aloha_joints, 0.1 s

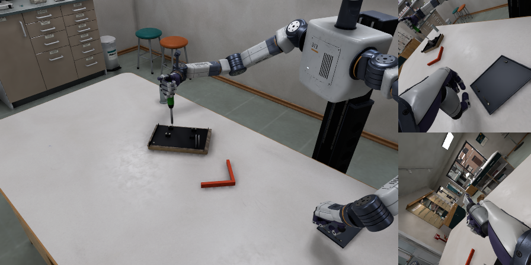R joints 43 36 -29 67 133 -50 7, 684 -188 271, -7 100 5, 100 7 3, 0, tips 54 100 78, 22 34 62, 5 29 64, -11 31 69, -28 42 75. L joints 77 79 -104 79 133 -67 -104, 426 475 46, 0 0 -100, -7 100 0, 0, tips 18 -36 106, 18 -58 108, 6 -44 74, -10 -40 66, -22 -39 60. Torso joints 667. Base. Camera 1034 867 856, -32 -74 -59, -92 39 0
[1.342, 1.386, -1.813, 1.378, 2.327, -1.172, -1.818, 0.01, 0.018, -0.036, 0.106, 0.018, -0.058, 0.108, 0.006, -0.044, 0.074, -0.010, -0.040, 0.066, -0.022, -0.039, 0.060, 0.759, 0.624, -0.505, 1.163, 2.328, -0.867, 0.126, 0.00, 0.054, 0.100, 0.078, 0.022, 0.034, 0.062, 0.005, 0.029, 0.064, -0.011, 0.031, 0.069, -0.028, 0.042, 0.075, 0.667, 0.000, 0.000, 0.000]

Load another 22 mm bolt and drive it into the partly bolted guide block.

[1.342, 1.387, -1.813, 1.379, 2.328, -1.172, -1.819, 0.00, 0.018, -0.035, 0.106, 0.018, -0.059, 0.107, 0.006, -0.043, 0.074, -0.010, -0.041, 0.065, -0.021, -0.039, 0.060, 0.761, 0.627, -0.508, 1.167, 2.324, -0.864, 0.129, 0.00, 0.054, 0.100, 0.078, 0.022, 0.035, 0.061, 0.005, 0.032, 0.059, -0.011, 0.033, 0.066, -0.028, 0.042, 0.074, 0.667, 0.000, 0.000, 0.000]
